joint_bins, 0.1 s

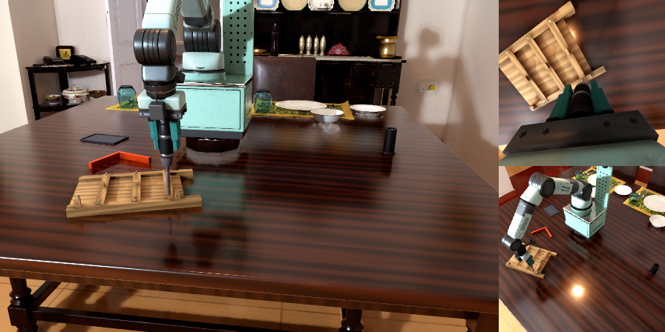R joints -4 54 0 79 1 59 2, 536 8 159, -20 0 -98, -1 100 0, 34. Camera 1436 313 429, -94 -12 -33, -13 99 1

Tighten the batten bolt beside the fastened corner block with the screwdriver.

128 128 128 128 128 128 128 66
